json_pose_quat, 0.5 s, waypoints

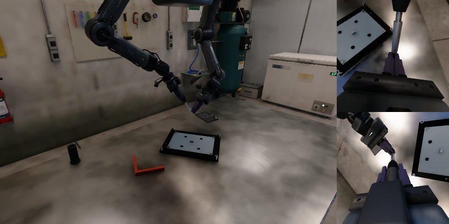R 11 -19 228, 15 55 -82, 74 -61 -27, 32. L 38 70 114, -15 -66 -73, -95 30 -9, 5. Base. Camera 814 -782 608, -70 58 -40, 64 77 -1
{"right": {"position": [0.011, -0.019, 0.228], "rotation": [0.233, -0.879, -0.373, -0.183], "gripper": 0.032}, "left": {"position": [0.038, 0.070, 0.114], "rotation": [0.269, 0.536, -0.762, 0.247], "gripper": 0.005}, "base": [0.000, 0.000, 0.000]}

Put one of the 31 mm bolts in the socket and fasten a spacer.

{"right": {"position": [0.011, -0.018, 0.228], "rotation": [0.278, -0.952, -0.083, -0.096], "gripper": 0.022}, "left": {"position": [0.034, 0.069, 0.115], "rotation": [0.288, 0.572, -0.735, 0.225], "gripper": 0.000}}
